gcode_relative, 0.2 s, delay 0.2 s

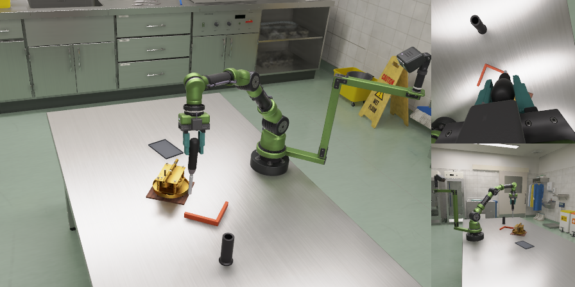R 517 -155 310, 22 13 -97, 60 -80 2, 38. Camera 1715 333 1079, -82 -28 -50, -36 93 7

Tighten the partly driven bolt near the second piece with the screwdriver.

G91 G1 X-26.6 Y-29.9 Z2.7 A0.8 B0.6 C7.5 S0.0
